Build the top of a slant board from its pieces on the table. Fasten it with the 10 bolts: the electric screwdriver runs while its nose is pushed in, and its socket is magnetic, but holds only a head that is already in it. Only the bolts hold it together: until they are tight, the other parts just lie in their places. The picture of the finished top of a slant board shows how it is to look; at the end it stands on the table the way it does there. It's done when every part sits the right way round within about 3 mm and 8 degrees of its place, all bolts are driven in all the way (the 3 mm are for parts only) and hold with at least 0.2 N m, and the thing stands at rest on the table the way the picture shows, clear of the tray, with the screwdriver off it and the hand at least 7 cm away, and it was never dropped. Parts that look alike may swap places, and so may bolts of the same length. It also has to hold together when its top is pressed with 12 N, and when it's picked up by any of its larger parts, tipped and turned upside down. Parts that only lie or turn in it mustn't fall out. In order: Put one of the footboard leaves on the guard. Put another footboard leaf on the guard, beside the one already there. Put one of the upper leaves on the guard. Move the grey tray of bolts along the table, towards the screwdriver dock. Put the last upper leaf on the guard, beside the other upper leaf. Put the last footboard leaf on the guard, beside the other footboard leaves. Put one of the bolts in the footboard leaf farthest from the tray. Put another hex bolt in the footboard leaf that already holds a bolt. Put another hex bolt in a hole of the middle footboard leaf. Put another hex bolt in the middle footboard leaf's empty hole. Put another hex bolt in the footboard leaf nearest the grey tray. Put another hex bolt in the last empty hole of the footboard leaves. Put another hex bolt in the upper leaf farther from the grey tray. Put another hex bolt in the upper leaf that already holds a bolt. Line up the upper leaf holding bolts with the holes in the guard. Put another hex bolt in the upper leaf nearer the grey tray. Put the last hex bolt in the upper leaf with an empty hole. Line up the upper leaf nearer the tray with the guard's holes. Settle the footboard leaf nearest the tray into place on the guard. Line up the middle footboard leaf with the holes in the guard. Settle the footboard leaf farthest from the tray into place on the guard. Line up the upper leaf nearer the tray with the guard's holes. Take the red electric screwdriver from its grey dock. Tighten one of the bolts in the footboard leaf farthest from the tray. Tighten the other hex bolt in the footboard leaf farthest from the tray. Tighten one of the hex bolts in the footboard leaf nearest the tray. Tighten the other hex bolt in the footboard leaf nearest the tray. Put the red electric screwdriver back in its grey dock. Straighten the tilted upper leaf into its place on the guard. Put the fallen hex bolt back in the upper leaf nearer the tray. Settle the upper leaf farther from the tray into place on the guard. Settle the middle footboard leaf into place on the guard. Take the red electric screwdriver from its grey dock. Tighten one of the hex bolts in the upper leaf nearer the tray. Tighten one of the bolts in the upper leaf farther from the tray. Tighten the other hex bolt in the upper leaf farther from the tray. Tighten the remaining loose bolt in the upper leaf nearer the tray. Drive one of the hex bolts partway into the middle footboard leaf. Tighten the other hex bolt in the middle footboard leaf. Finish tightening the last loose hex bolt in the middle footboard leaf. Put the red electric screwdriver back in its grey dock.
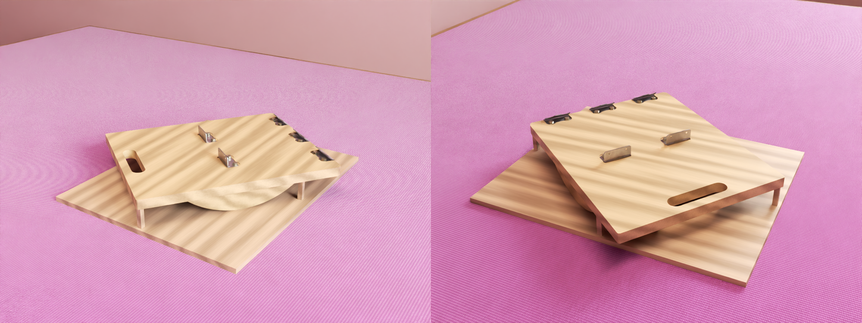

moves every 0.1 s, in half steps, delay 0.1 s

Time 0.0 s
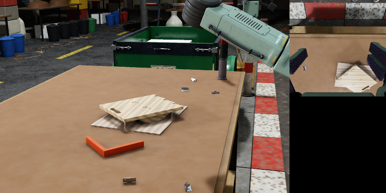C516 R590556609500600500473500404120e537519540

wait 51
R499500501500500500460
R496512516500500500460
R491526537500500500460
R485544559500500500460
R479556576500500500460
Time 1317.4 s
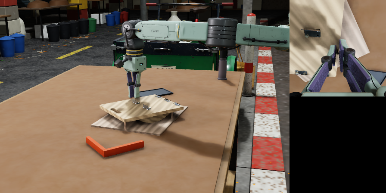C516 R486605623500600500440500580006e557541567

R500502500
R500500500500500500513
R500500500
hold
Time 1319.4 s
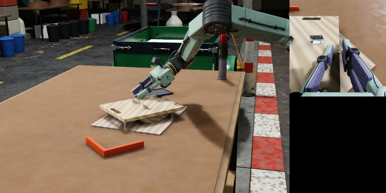C516 R490606625422542454449500586020e555530581

R503502500491498514500
R500500500497498503500
hold
R500502500
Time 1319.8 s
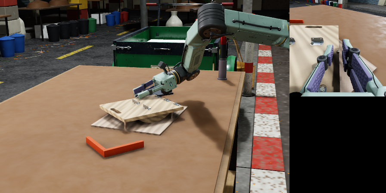C516 R491606626417526450448500586019e552534587

R500502500500500500500
hold
R500500500
hold
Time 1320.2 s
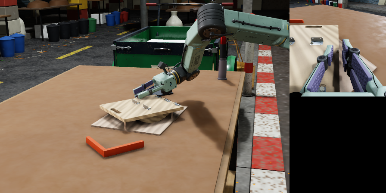C516 R491607626417526450448500586019e552534587

hold
hold
hold
hold
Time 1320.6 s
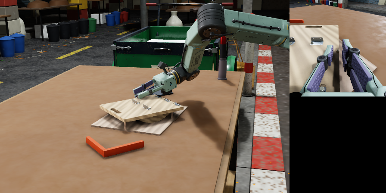C516 R491607626417526450448500586019e552534587

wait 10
R500500500500500500481
hold
hold
hold
hold
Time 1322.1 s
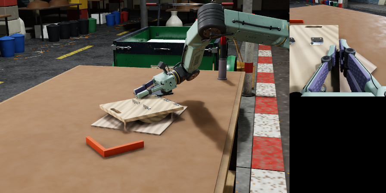C516 R491607626417526450448500586007e552534587

hold
hold
hold
hold
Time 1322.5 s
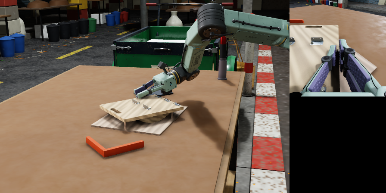C516 R491607626417526450448500586006e552534587

hold
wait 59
R500494500501500499500
R500482497504500493500
R499470496510500482500
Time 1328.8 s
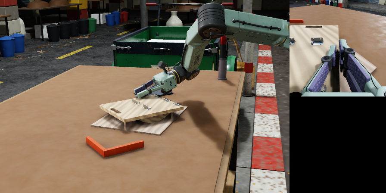C516 R491606626418528451449500586006e552534586

R496462493522500465500
R494462491530504448500e539464409
R490464490535514435500e544488387
R487474487533526434500
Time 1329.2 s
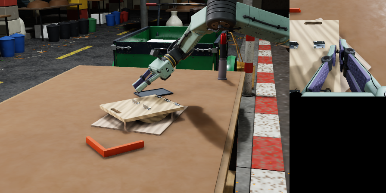C516 R490598625430558459450501587006e558526575

R486484486531536434500
R487492487526544435500e526526441
R486496489521550435500
R486500489514556439500
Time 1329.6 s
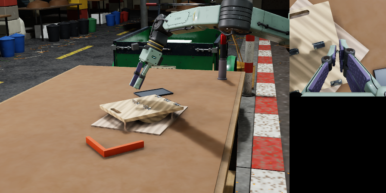C516 R488595622460591488476501597006e565527557

R489502491506562449500
R494502491499572462500
R497502491497578477500
R499502487497582489500
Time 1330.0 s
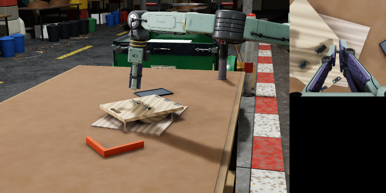C516 R486595620491600503523499597006e561535560

R500502486497584494500
R500504486497584497500
R502504487497582497500
R503502486497580497500
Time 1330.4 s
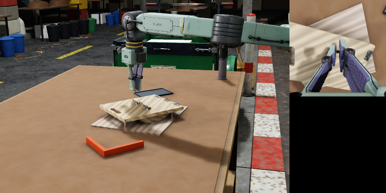C516 R486596617498600504574499567006e560538561

R503502486497582497500
R503504486497582497500
R503504486497582497500
R503504486496578499500
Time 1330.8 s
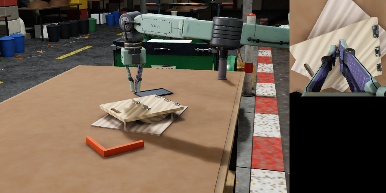C516 R486597614502600502599497514006e560540562

R502510487496566499500
R502520490496550499500
R503528494499524499500
R501528499500508500500
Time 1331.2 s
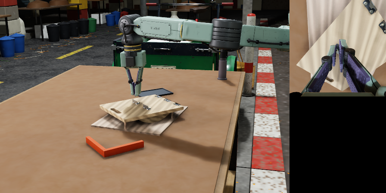C516 R487600612504600498596496471006e559541562

R501516499
hold
R500500500
hold
hold
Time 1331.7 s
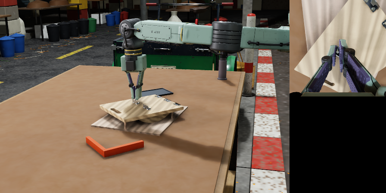C516 R487602611504600498595496470006e559543561

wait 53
R500502500
R501506501
R501510501
R500510500
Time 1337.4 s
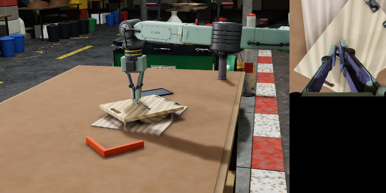C516 R487603612504600499595496470006e559543561

R499506499
R500504500
R499504501
hold
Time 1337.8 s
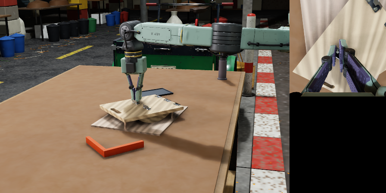C516 R487604612503600499595496470006e559544561

hold
R501504499
R503504500
R500502503
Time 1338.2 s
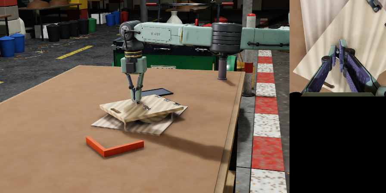C516 R487604612503600499595496470006e559544561

R500502503
R501502501
hold
R501500501
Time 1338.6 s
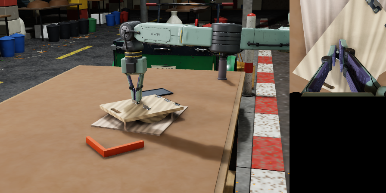C516 R487605612504600498595496470006e559544561

hold
R503500500
R501500499
hold
